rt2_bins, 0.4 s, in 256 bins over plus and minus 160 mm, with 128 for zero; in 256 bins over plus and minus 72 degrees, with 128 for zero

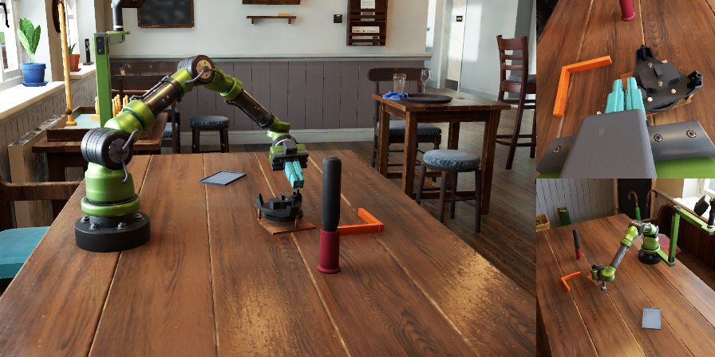R 452 104 97, 10 -89 -45, -100 -9 -4, 6. Camera 201 -1313 489, 12 96 -26, 99 -12 0

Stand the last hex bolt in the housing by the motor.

0 129 130 128 118 127 128 245
